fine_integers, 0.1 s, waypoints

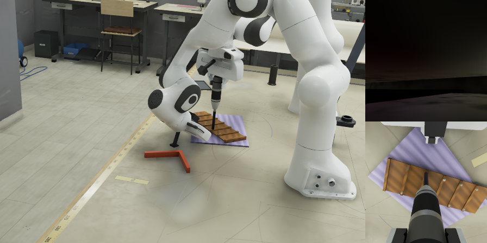R 418 86 209, 0 -1 -100, 87 -50 0, 37. L 473 154 21, -41 -64 -65, 84 -54 0, 0. Camera 202 1715 701, 19 -91 -37, -97 -23 7
41800,8601,20948,27150,15683,-100,3657,47294,15437,2143,22207,12143,-10296,0

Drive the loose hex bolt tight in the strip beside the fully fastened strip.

41846,8406,21348,27126,15667,14,0,47095,15380,1543,22170,12129,-10364,27
